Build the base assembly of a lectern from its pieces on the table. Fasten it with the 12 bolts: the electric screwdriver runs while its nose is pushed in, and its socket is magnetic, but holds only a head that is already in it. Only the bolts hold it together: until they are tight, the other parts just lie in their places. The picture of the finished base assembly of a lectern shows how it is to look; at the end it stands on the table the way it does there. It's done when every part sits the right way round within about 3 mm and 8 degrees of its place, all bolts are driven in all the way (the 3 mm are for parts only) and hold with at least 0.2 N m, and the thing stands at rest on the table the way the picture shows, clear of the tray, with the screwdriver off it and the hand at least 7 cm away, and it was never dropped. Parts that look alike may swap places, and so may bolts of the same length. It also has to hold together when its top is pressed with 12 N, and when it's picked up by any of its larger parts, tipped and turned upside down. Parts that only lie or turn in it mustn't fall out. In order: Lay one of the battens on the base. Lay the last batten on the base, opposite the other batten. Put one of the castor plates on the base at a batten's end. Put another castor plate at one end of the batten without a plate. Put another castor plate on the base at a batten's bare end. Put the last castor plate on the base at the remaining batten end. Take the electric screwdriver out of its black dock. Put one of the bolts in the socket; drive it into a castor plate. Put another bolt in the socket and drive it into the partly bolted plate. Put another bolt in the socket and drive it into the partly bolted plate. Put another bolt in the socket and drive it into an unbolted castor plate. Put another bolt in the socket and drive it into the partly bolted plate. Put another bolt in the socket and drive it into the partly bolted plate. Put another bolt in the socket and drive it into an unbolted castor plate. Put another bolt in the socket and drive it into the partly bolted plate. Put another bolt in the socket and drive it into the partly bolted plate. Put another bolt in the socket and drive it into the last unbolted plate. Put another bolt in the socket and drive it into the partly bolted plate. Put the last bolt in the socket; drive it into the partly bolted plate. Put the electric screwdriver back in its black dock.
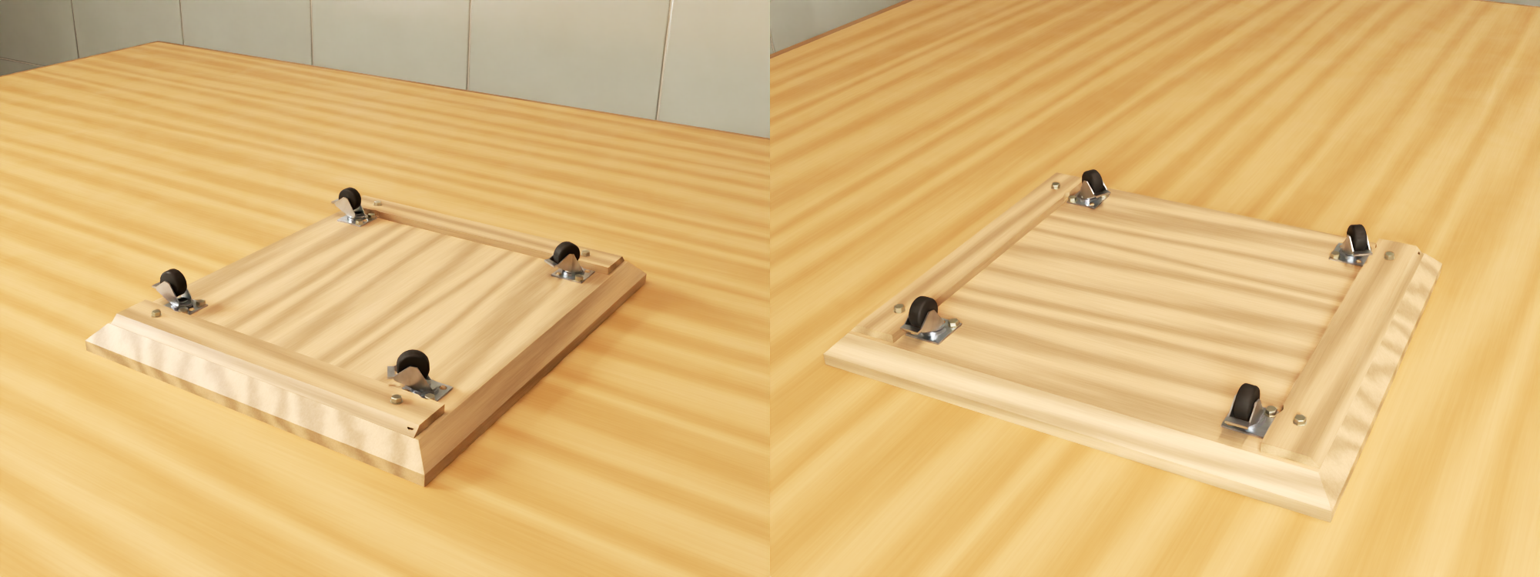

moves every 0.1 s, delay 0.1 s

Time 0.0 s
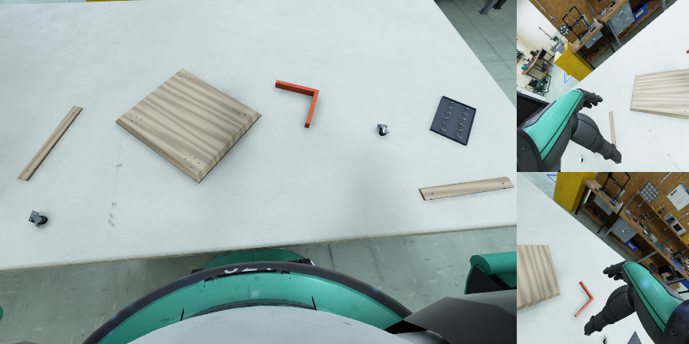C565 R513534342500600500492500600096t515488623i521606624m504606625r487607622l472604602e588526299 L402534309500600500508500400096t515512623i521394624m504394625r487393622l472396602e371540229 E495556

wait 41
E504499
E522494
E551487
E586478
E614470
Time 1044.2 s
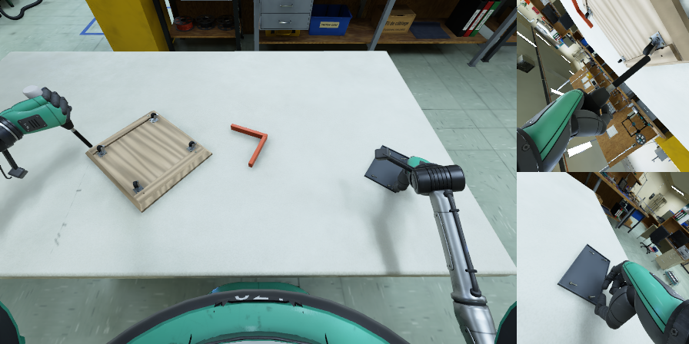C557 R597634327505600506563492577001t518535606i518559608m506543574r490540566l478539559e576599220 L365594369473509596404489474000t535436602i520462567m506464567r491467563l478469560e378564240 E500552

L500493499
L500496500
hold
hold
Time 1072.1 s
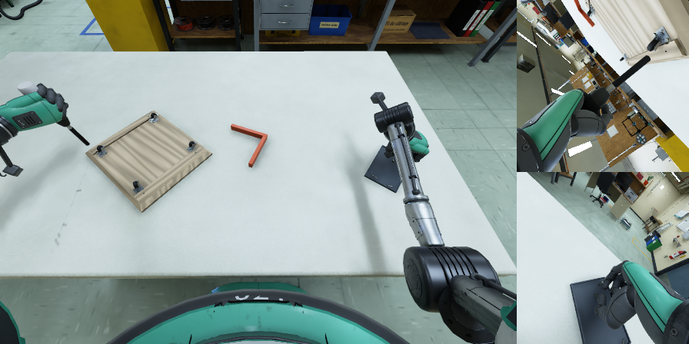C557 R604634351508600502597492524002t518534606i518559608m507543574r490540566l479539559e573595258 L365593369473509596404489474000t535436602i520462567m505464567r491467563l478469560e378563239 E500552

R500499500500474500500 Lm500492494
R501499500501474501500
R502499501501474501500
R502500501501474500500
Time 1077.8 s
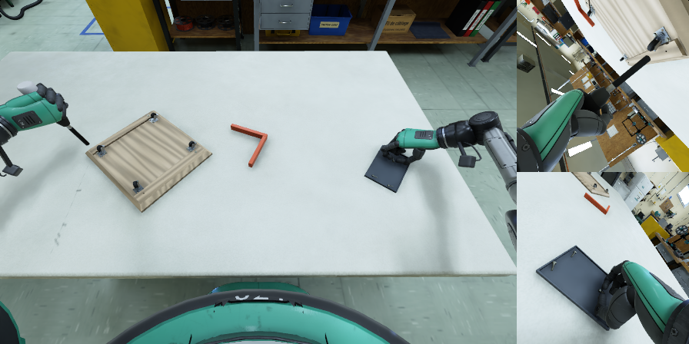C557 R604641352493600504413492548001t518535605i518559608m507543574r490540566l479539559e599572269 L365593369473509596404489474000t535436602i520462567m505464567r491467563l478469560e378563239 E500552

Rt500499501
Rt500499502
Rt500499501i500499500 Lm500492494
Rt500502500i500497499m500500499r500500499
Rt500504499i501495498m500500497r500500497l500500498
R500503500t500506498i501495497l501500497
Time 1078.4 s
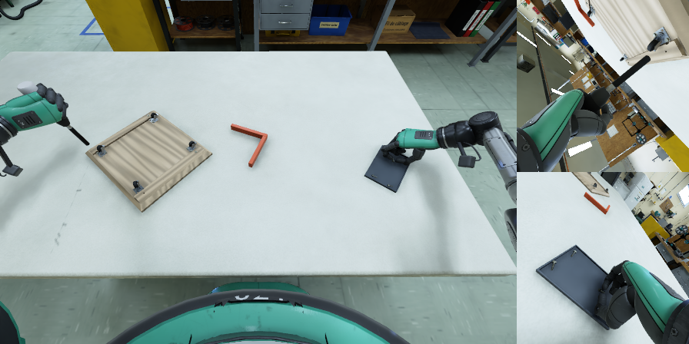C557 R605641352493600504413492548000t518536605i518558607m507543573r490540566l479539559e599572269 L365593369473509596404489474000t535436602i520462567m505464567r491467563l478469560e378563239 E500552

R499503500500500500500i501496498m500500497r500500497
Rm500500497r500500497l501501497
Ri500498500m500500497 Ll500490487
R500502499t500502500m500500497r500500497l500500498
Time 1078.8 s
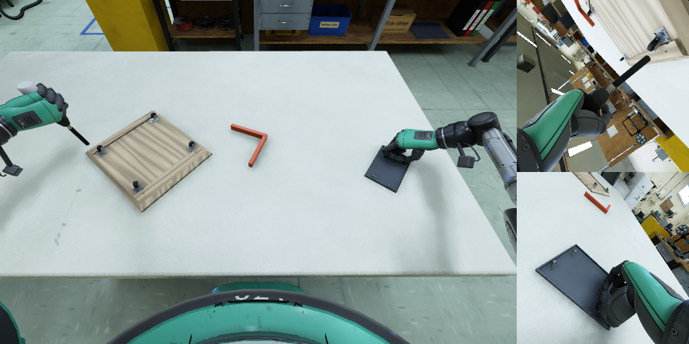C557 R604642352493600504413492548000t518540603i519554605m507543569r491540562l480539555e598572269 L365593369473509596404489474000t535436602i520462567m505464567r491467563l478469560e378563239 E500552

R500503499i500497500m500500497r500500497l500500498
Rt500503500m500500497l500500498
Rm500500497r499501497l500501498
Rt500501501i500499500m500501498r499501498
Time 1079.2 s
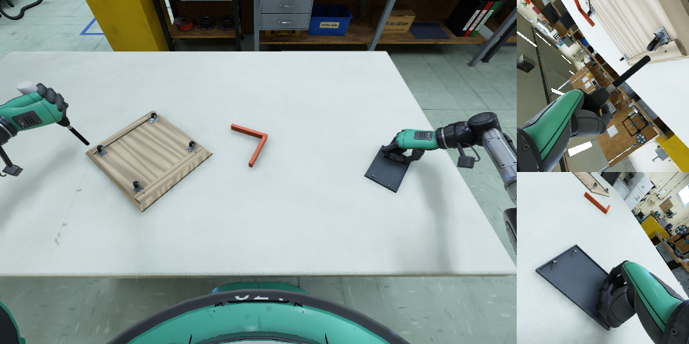C557 R604641352493600504413492548000t518540604i519554606m507543566r491540559l479540553e599572269 L365593369473509596404489474000t535436602i520462567m505464567r491467563l478469560e378563240 E500552

Rm500501500r499502500l500501500
hold
Rm500500502r500501501l500500501
Rr500500501l500500501
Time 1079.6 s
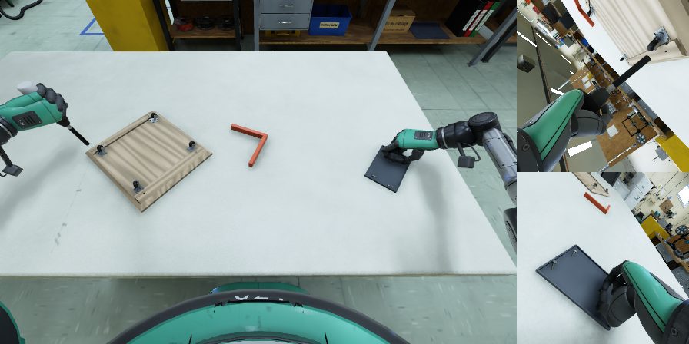C557 R604641352493600504413492548000t518540604i519554606m507544566r490542559l478541553e599572269 L365593369473509596404489474000t535436602i520462567m505464567r491467563l478469560e378563240 E500552

Rr500500501l500500501
hold
Rm500500501 Ll499490488
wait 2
Re488509503
R500503499
R500500499i500498500
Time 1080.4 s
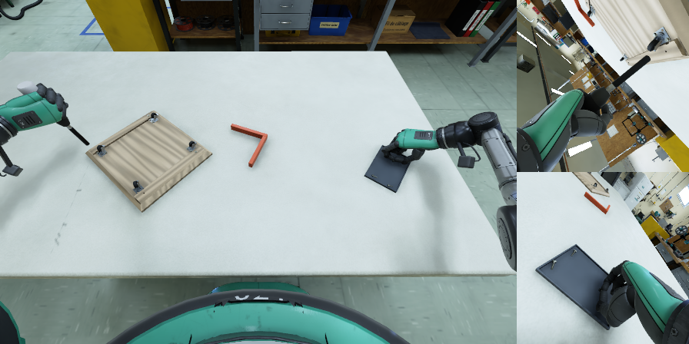C557 R604641352493600504413492548000t517540604i519554606m507544567r490542559l478541554e596575270 L365593369473509596404489474000t535436602i520462567m505464567r491467563l478469560e378563239 E500552

R500497499 Lm500491494
R500494499t501501500 Ll500489488
R500492500t501503499i501497498
R500494500t501504498i501496498m500500499r500500499
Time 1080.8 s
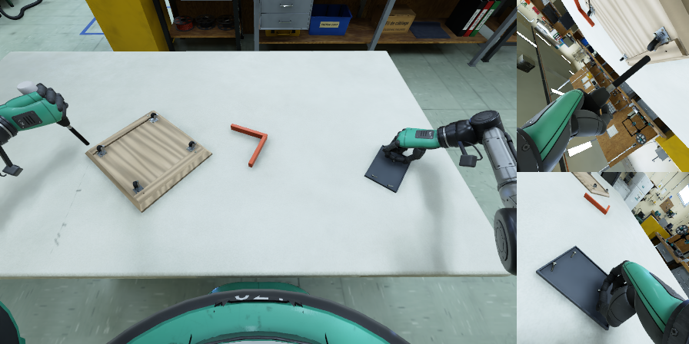C557 R604639352493600504413492548000t518540605i519554607m507544567r490542559l478541554e596575269 L365593369473509596404489474000t535436602i520462567m506464567r491467563l478469560e377563239 E500552

Rm500501498r500501498l500500499
Rt500505498i500495498m500500497l500501498
Rm500501498r500501498
Rm500500498
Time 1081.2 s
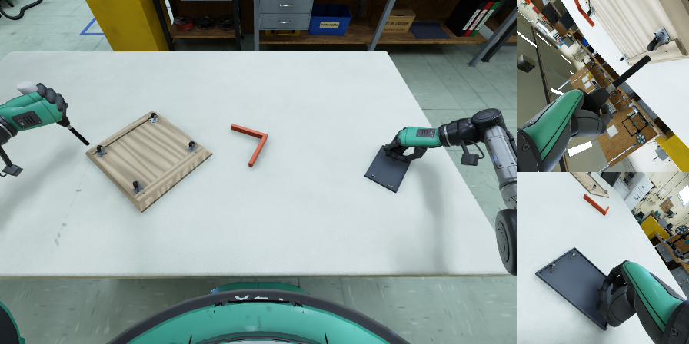C557 R604639351493600504413492548000t518540606i519553607m507544564r490543557l478542552e596575268 L365593369473509596404489474000t535436602i520462567m506464567r491467563l478469560e378563239 E500552

Rt501506497i501495497
Rr500500499l500500499
hold
hold
hold
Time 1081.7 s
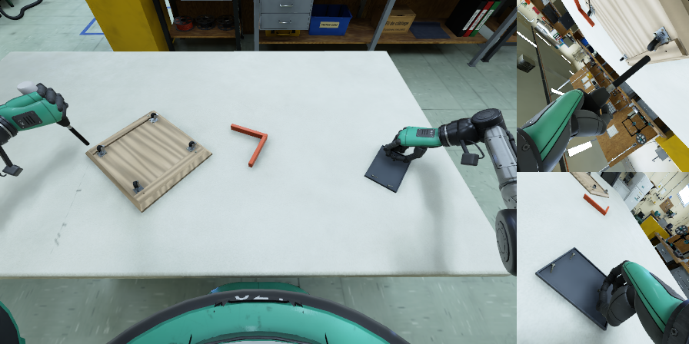C557 R604639352493600504413492548000t518541606i519553607m507545563r490543556l478542551e597575268 L365593369473509596404489474000t535436602i520462567m506464567r491467563l478469560e378563239 E500552

R500497500 L501490500
R500494500 L502479500
R500491499 L511472498500501498500l499490488
R500488499 L525472494501504496500
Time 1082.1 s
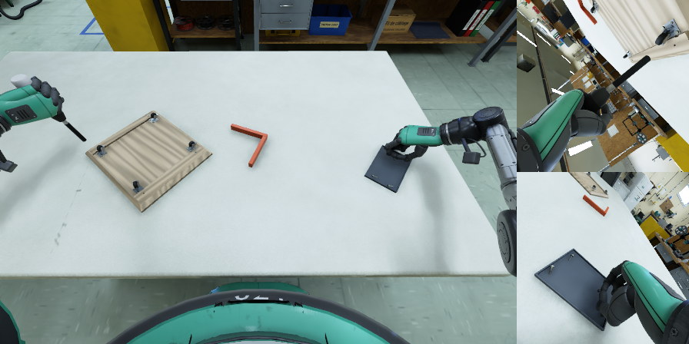C557 R604637351493600504413492548000t518541606i519553607m507545563r490543556l478542551e597575267 L367586369474509596404490475000t535436602i520462567m506464567r491467563l478469560e375559237 E500552

R495486498499502502500 L538480492502505495500
R489484496497505505500 L546489492502506493500
R484486494496508508500 L550494492502507492500
R481489493495510509500 L551495491503508493500
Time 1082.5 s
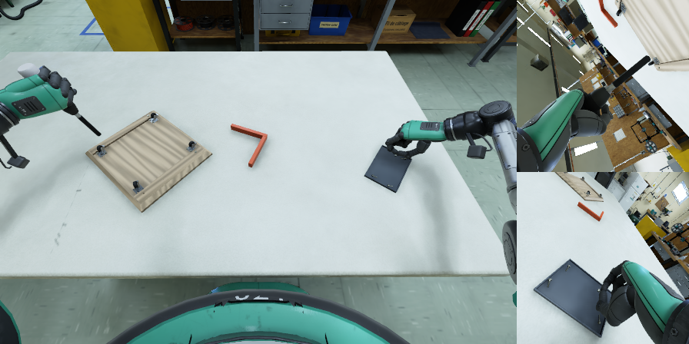C557 R600630350487599501417489554000t518541606i519553607m507545563r490543556l478542551e598578263 L386580366483509598401500483000t535436602i520462567m506464567r491467563l478469560e375559233 E500552

R478492492494510510500 L551496491503508493500
R477493491494511511500 L549497491503507492500m500492494
R477493491494511511500 L549496492503507492500
R477493492494511511500 L549496491502507492500
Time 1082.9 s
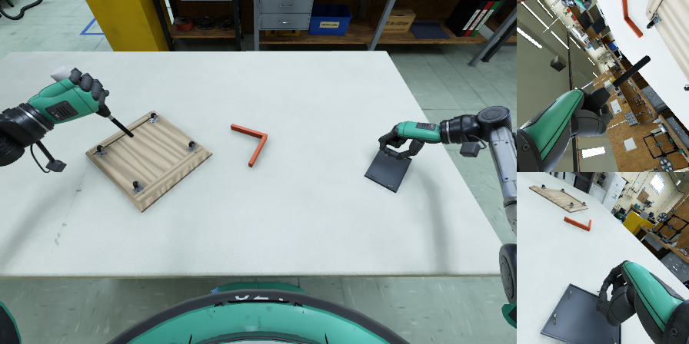C557 R589627346472596496429482568000t518541606i519553607m507545563r490543556l478542551e597583256 L408578362494505600401511493000t535436602i520462567m506464567r491467563l478469560e378566230 E500552

R477493492494511511500 L551496491502507493500
R476494492494511511500 L552497490503508493500
R476494491494511511500 L552496490503508492500
R475495490494511511500 L552496491502507492500
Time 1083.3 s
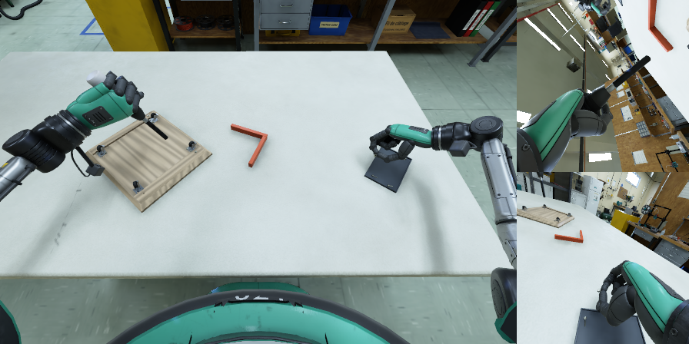C557 R578624343456590494445479581000t518541606i519553607m507545563r490543556l478542551e594588248 L431577358505501600403522505000t535436602i520462567m506464567r491467563l478469560e384574231 E500552

R476494491494512511500 L552496492502507493500
R476494493494512511500 L552496492503508493500
R477493493494511511500 L551496492503508492500
R477493492494511511500 L550496492502507492500r498491493
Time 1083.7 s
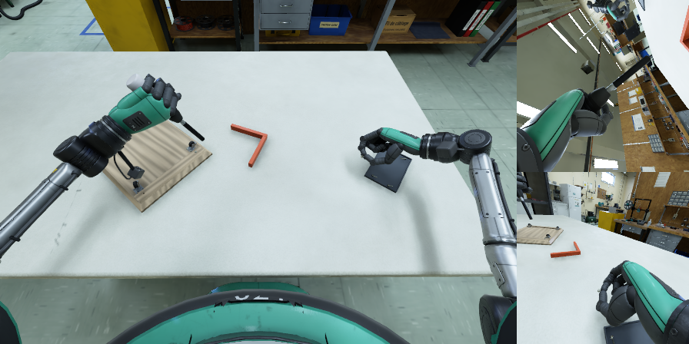C557 R567621340441581495463479591000t518541606i519553607m507545563r490543556l478542551e589593240 L454575355515495599407533516000t535436602i520462567m506464567r491467563l478469560e392583234 E500552

R477493491494511511500 L550496492502507493500
R476493490494511511500 L550496492502508493500
R476493490494511511500 L549496491502508493500
R476494490494511511500 L549497490502507493500
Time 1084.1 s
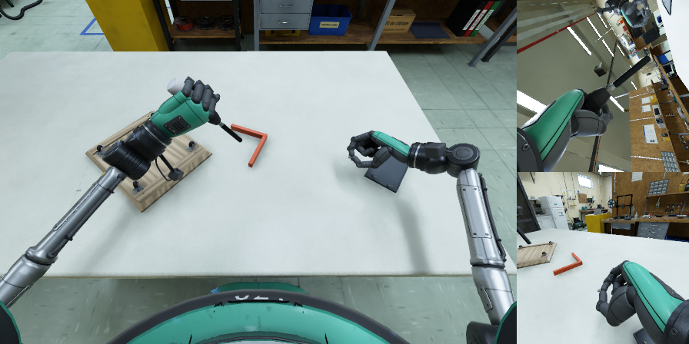C557 R556618336429570499482483597000t518541606i519553607m507545563r490543556l478542551e583597231 L476574351524489596413542527000t535436602i520462567m506464567r490467562l478469560e402591238 E500552

R476493490495511511500 L550497490502507492500m499491494l500489488
R476492490495511511500 L551498490502508492500
R478492491495509509500 L551498491502508493500r499491494
R480493493496507507500 L550498492502507493500
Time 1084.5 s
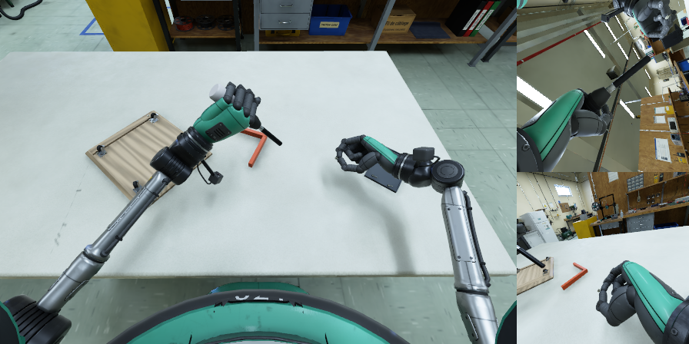C557 R546614332419559506500490599000t518541606i519553607m507545563r490543556l478542551e575600222 L498573347533482593422550537000t535436602i520462567m505464567r490467562l478469560e417598242 E500552

R485493496497504505500 L541501494502505495500
R489494498499502503500 L529505496501503497500
R491494500 L519508499
R492494500500500500500 L513510500r499491493
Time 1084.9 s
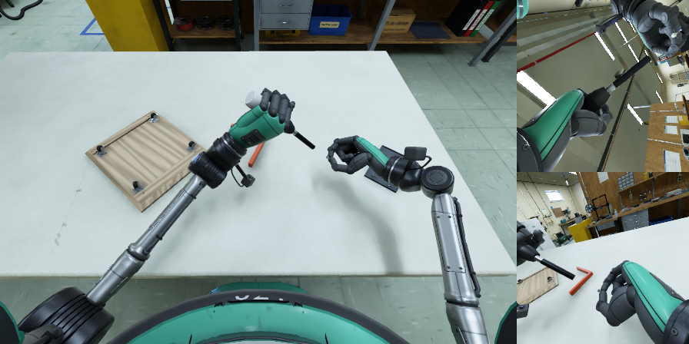C557 R540611331417555509505492600000t518541606i519553607m507545563r490543556l478542551e572600220 L512574345536477591427553542000t535436602i520462567m505464567r490467563l478468560e428601244 E500552

R494494500 L508508500
R496495500 L505506500
L503503500
R499498499
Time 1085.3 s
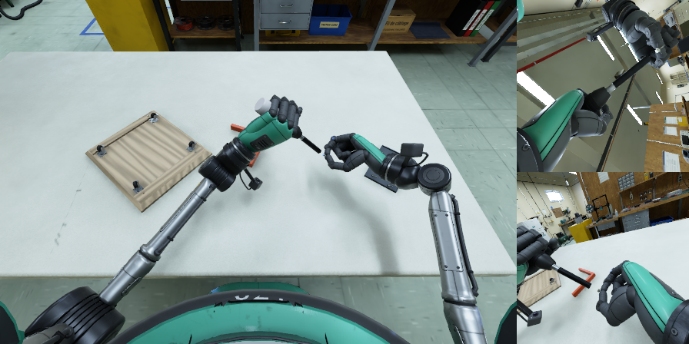C557 R538609331417555508505492600000t518541606i519553607m507545563r490543556l478542551e572600220 L515577345536478591427553542000t535436602i520462567m505464567r491467562l478468560e430601244 E500552

hold
Ll499490488
R500500500 Lm500492494
hold
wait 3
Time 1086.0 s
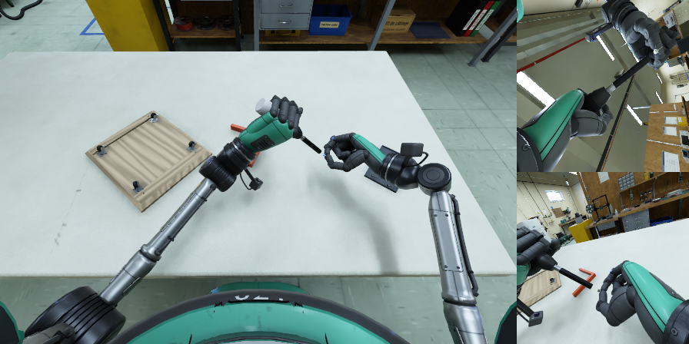C557 R538609331417555508505492600000t518541606i519553607m507545563r490543556l478542551e572600220 L515577345536478591427553542000t535436602i520462567m505464567r491467563l478469560e430601244 E500552

hold
hold
Lr500491494
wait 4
L500500500499500500500
Rt500506496 L501503500495496500500r499491493
L501505500491492501500
L500506500490490501500r498491493
L500506500491491500500
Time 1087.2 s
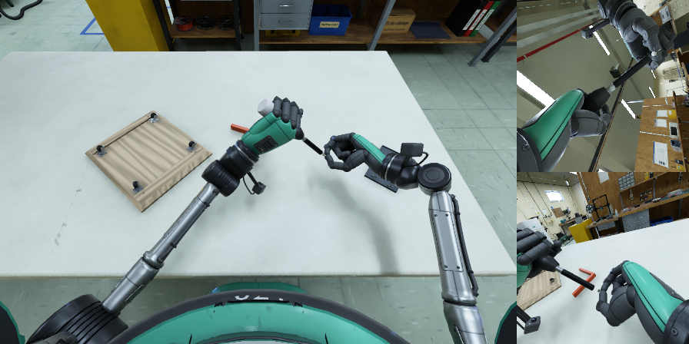C557 R538609331417555508505492600000t518541606i519553607m507545563r490543556l478542551e572600220 L515580346527487595423556530000t535436602i520462567m505464567r491467562l478469560e433602239 E500552

R500499500 L501504500494495500500m500491494
L502502500r499491494
L502502501
L503501500501501500500
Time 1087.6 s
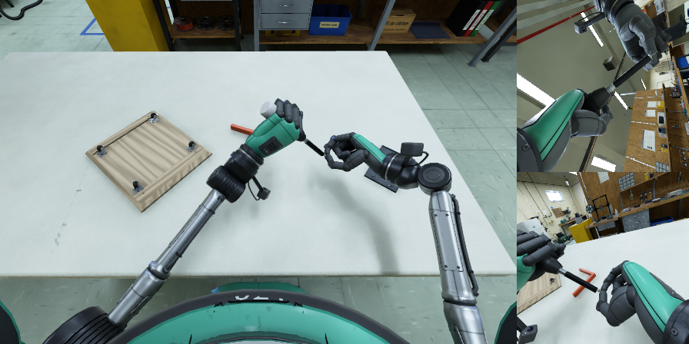C557 R538609331417555508505492600000t518541606i519553607m507545563r490543556l478542551e572600220 L516582346523492597422558523000t535436602i520462567m506464567r491467563l478469560e436603237 E500552

L504498499506506500500
L506496498510510500500
Ri501495498 L505496498512512500500l500489488
L505495497513513500500
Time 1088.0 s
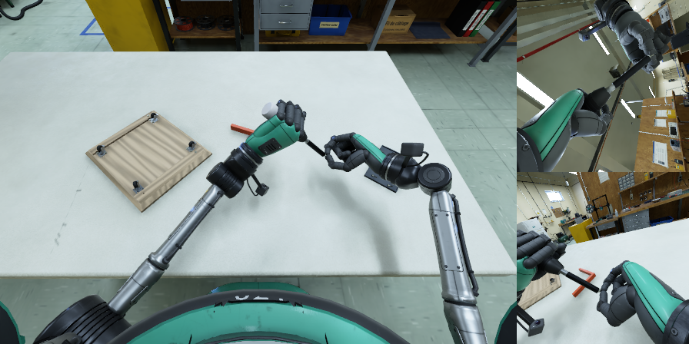C557 R538609331417555508505492600000t517541605i519553607m507545563r490543556l478542551e572600220 L518580345535479591426553540000t535436602i520462567m506464567r491467563l478469560e433602243 E500552

L506495497513514500500
Rt502506496 L506495497513514500500
Ri501495497 L505495497512513500500
L505495496512513500500
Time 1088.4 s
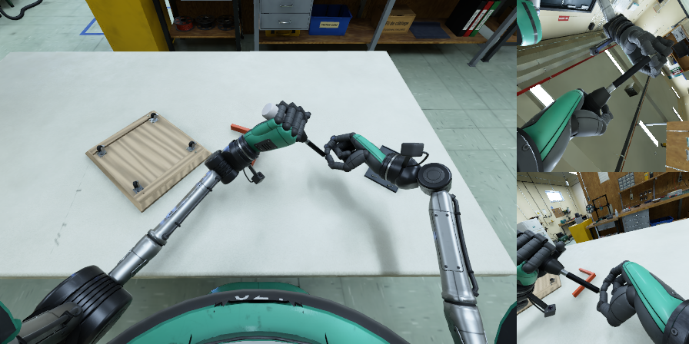C557 R538609331417555508505492600000t517540605i519553608m507545563r490543556l478542551e572600220 L521578343552462577436543564000t535436602i520462567m506464567r491467563l478468560e432599254 E500552

L505495495513513500500r499491493
L505495495513513500500
L505495494512513500500
L504496494512513500500
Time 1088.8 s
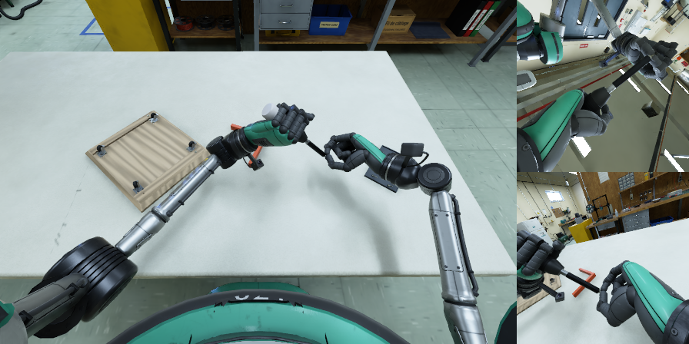C557 R538609331417555508505492600000t517540605i519553608m507545563r490543556l478542551e572600220 L523575340565449557451528582000t535436602i520462567m506464567r491467563l478468560e433594264 E500552

L504496494513513500500
L504496493513513500500l499490488
Rt502506497 L504496493513513500500
L504496493512513500500
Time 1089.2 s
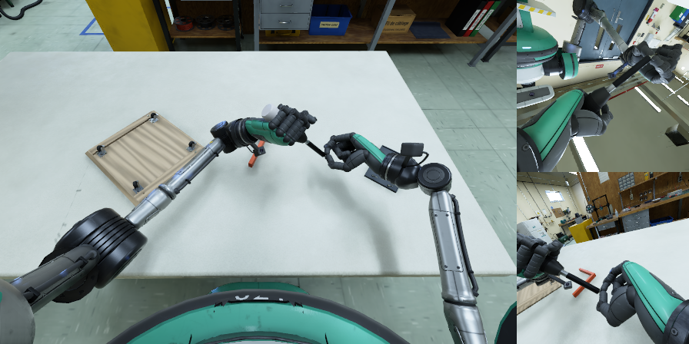C557 R538609331417555508505492600000t517540605i519553608m507545563r490543556l478542551e572600220 L525574336573440532468510594000t535436602i520462567m506464567r491467562l478469560e438588275 E500552

L503497493512513500500
L502498494510511500500
L500498499500502500500
L499499504491492501500
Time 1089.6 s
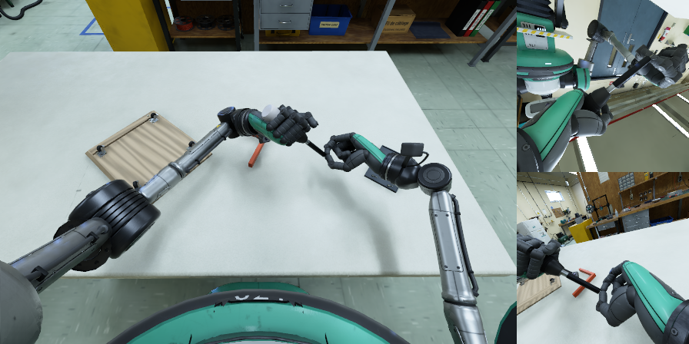C557 R538609331417555509505492600000t518540606i519553607m507545563r490543556l478542551e572600220 L525573334576437515480499598000t535436602i520462567m506464567r491467562l478469560e442583281 E500552

L498500506487488500500i501492490
L497500507485487500500
L498501507485486500500
L498502507485486500500i500492490
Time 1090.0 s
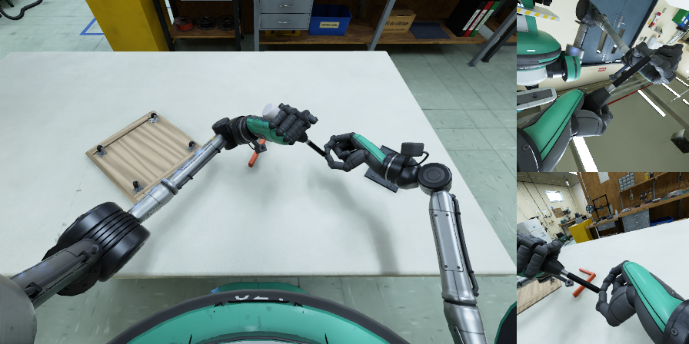C557 R538609331417555508505492600000t518540606i519553608m507545563r490543556l478542551e572600220 L525574338571442540462517591000t535436602i520462567m506464567r491467562l478469560e436590272 E500552

L497502506485487500500
L496502506486487499500
L496503505486486499500
L496504505486486500500
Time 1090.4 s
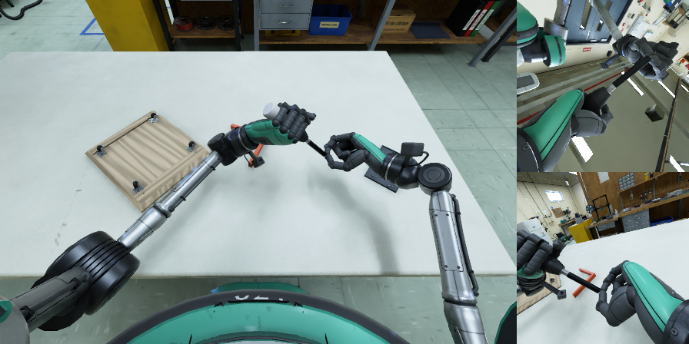C557 R539609331417555508505492600000t518540606i519553608m507545563r490543556l478542551e572600220 L523576342561453564445534577000t535436602i520462567m506464567r491467562l478469560e433596261 E500552

L495504504486487500500
L495504504486487500500
L495504504486486500500
L495504503486486500500
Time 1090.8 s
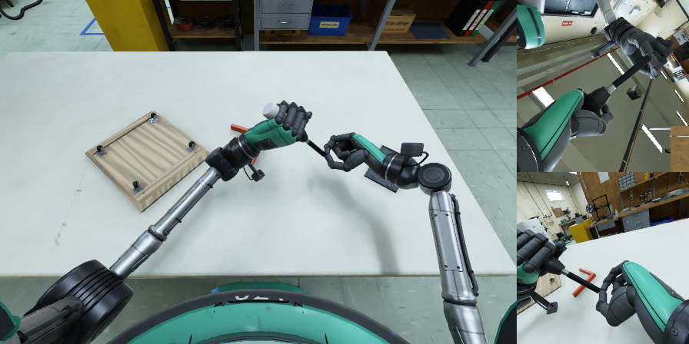C557 R538609331417555508505492600000t518540606i519553608m507545563r490543556l478542551e572600220 L520578344547468583432547556000t535436602i520462567m506464567r491467562l478469560e432600251 E500552

L494504502486487500500
L494504502487487499500
L494505502487486499500m499492494
L495505501487488500500
